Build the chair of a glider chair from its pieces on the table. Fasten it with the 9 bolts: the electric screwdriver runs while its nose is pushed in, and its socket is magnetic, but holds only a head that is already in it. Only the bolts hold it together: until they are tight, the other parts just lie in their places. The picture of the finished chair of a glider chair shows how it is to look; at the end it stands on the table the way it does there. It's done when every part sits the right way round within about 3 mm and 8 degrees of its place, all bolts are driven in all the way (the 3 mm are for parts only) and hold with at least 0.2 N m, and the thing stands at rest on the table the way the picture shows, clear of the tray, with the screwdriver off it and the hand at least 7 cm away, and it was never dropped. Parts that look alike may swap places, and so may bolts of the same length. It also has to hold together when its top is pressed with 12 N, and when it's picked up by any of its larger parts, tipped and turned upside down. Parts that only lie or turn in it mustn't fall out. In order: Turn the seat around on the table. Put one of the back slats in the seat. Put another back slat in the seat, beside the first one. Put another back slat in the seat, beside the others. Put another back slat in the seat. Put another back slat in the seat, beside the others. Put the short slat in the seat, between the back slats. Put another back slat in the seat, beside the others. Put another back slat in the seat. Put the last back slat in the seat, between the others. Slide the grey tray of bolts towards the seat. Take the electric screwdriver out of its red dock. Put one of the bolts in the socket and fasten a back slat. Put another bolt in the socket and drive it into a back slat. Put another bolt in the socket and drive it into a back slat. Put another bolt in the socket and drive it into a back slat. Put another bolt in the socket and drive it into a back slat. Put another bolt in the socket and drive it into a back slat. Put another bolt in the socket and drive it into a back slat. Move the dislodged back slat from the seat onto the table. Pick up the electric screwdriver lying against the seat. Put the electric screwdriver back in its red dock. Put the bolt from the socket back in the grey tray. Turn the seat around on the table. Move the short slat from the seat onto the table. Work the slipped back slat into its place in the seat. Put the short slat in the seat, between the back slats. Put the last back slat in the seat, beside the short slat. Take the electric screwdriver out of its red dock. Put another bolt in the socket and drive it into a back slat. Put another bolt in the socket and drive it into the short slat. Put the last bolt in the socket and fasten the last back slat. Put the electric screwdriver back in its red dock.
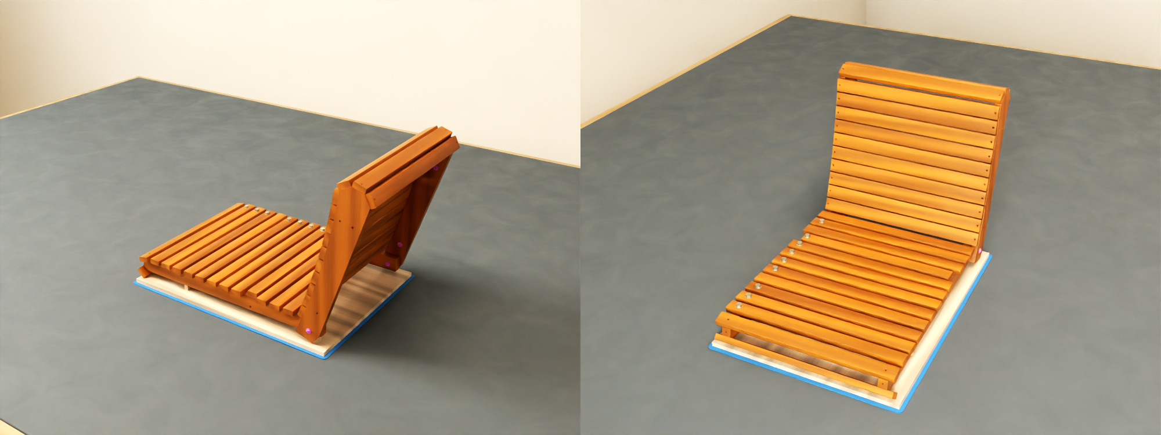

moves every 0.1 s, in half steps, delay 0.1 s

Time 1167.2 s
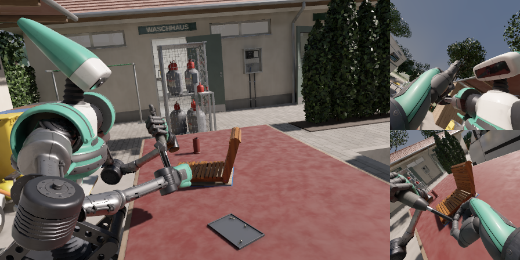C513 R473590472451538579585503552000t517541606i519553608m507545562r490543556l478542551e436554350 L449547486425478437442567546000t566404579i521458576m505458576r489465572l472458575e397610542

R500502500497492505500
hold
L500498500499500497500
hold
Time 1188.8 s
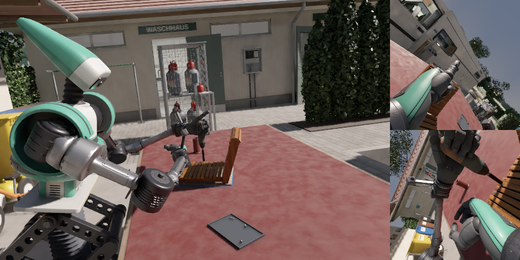C513 R463587550425494566562528573001t517535606i518559608m506543574r490540566l478539559e466580418 L505564536512495401402516487000t566404579i521459575m505459576r489465572l472458575e395595571

hold
hold
hold
hold
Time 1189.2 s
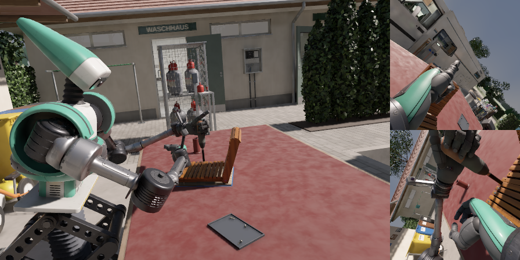C513 R463587550425494566562528573001t517535606i518559608m506543574r490540566l478539559e466580418 L505565536512495401402516487000t566404579i521459575m505459576r489465572l472458575e395595571

hold
hold
L500508500
hold
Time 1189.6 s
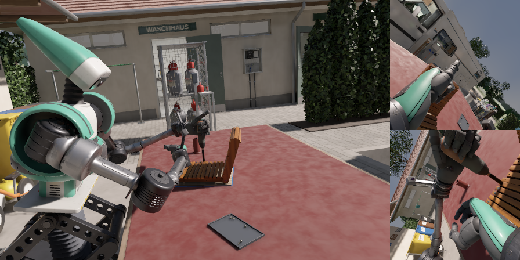C513 R463587550425494566562528573001t517535606i518559608m506543574r490540566l478539559e466580418 L505565536512495401402516487000t566404579i521459575m505459576r489465572l472458575e395595571

hold
hold
hold
hold
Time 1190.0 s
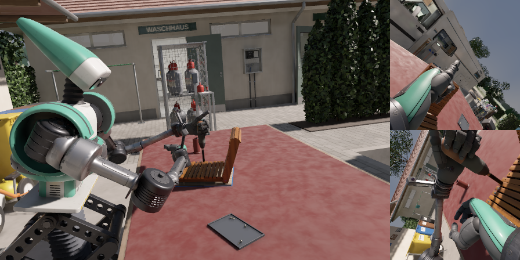C513 R463587550425494566562528573001t517535606i518559608m506543574r490540566l478539559e466580418 L505565536512495401402516487000t566404579i521459575m505459576r489465572l472458575e395595571

hold
hold
hold
hold
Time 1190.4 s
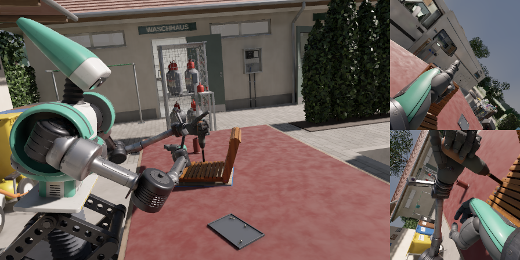C513 R463587550425494566562528573001t517535606i518559608m506543574r490540566l478539559e466580418 L505565536512495401402516487000t566404579i521459575m505459576r489465572l472458575e395595571

hold
hold
hold
hold
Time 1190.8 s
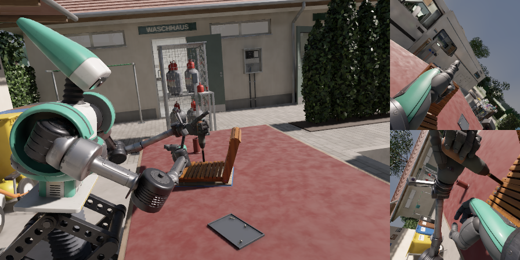C513 R463587550425494566562528573001t517535606i518559608m506543574r490540566l478539559e466580418 L505565536512495401402516487000t566404579i521459575m505459576r489465572l472458575e395595571

hold
hold
hold
hold
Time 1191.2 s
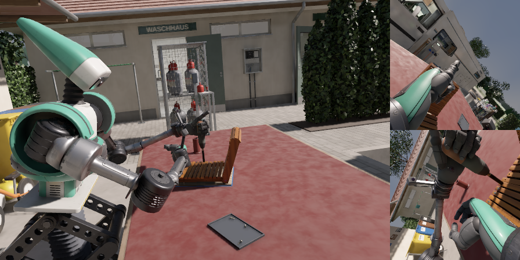C513 R463587550425494566562528573001t517535606i518559608m506543574r490540566l478539559e466580418 L505565536512495401402516487000t566404579i521459575m505459576r489465572l472458575e395595571

hold
hold
hold
hold
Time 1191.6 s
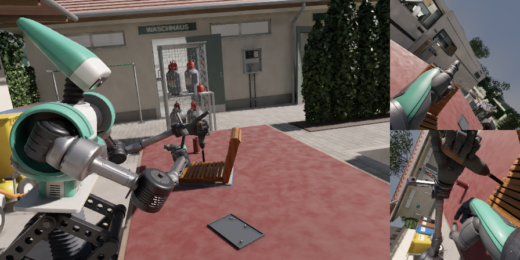C513 R463587550425494566562528573001t517535606i518559608m506543574r490540566l478539559e466580418 L505565536512495401402516487000t566404579i521459575m505459576r489465572l472458575e395595571

L500506500
L500510500
L500512500
L503512499
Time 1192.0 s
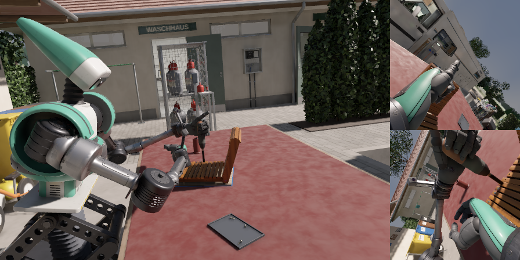C513 R463587550425494566562528573001t517535606i518559608m506543574r490540566l478539559e466580418 L505565536512495401402516487000t566404579i521459575m505459576r489465572l472458575e395595571

hold
R502500501
L500508500
hold
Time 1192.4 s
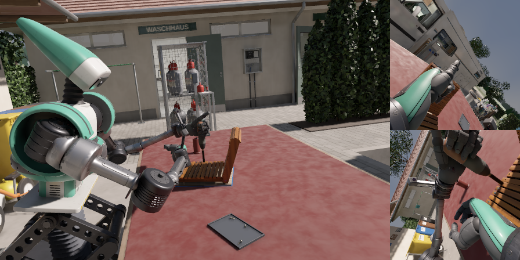C513 R463587550425494566562528573001t517535606i518559608m506543574r490540566l478539559e466580418 L505566536513496401402516487000t566405579i521459575m505458576r489465573l472457575e395595571

hold
hold
hold
hold
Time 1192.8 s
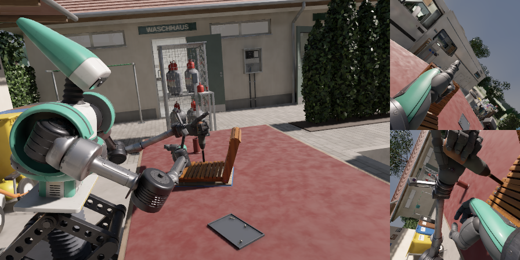C513 R463587550425494566562528573001t517535606i518559608m506543574r490540566l478539559e466580418 L505566536512496401402516487000t566405579i521459575m505458576r489465572l472457575e395595571

L502508501
hold
hold
hold
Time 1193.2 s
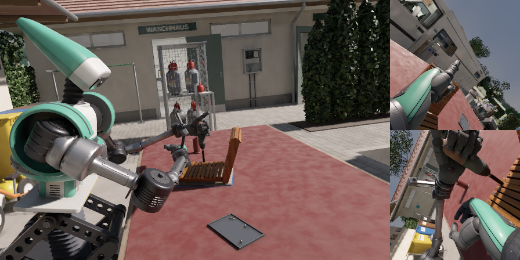C513 R463587550425494566562528573001t517535606i518559608m506543574r490540566l478539559e466580418 L505566536512496401402516487000t566405579i521459575m505458576r489465572l472457575e395595571

hold
hold
hold
hold
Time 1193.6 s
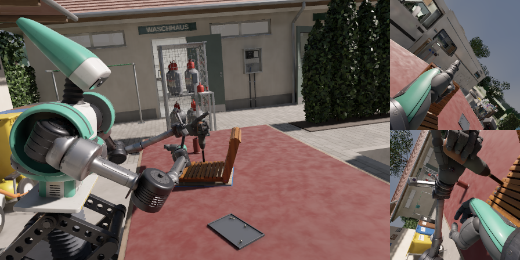C513 R463587550425494566562528573001t517535606i518559608m506543574r490540566l478539559e466580418 L505566536512496401402516487000t566405579i521459575m505458576r489465572l472457575e395595571

hold
L500504500
L500490500499500502500
L500474500502500501500
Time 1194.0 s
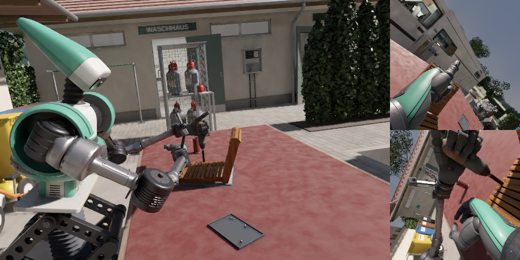C513 R463587550425494566562528573001t517535606i518559608m506543574r490540566l478539559e466580418 L505565536512496401402516487000t566405579i521459575m505458576r489465572l472457575e395595571

L500456500
L498446499i500500496
L497460498
L498478499
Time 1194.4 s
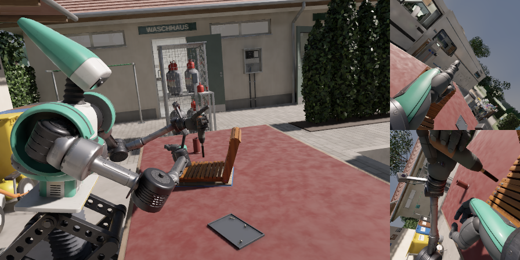C513 R464587550425494566562528573001t517535606i518559608m506543574r490540566l478539559e466580418 L505558536512496401402516487000t566404579i521459574m505459576r489465572l472457575e396593574

L500490500500500500500
hold
hold
hold
hold
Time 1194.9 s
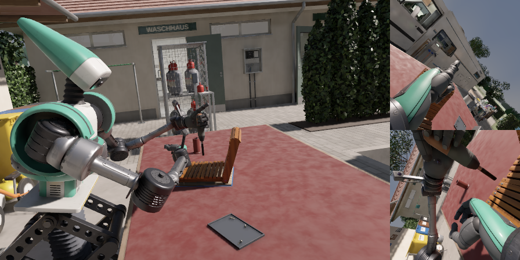C513 R464587550425494566562528573001t517535606i518559608m506543574r490540566l478539559e466580418 L505556536512496401402516487000t566404579i521459574m505459576r489465572l472457575e396592574

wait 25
R499498497
R499490490493496503500 L499494502
R500480478487490506500e531450485 L499486502
R502480463476484508500 L497482508
